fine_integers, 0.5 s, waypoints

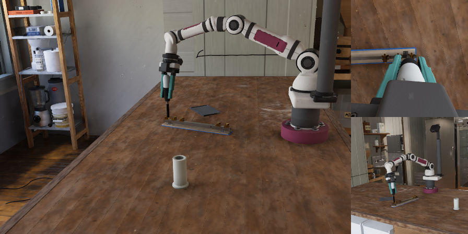R 556 -82 134, 11 24 -96, 91 -41 0, 30. Camera 206 1356 516, 20 -93 -31, -98 -20 -4
55646,-8245,13449,-24984,-16191,-3328,3015

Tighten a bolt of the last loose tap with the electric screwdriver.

55637,-8260,13147,-25008,-16211,-3298,0
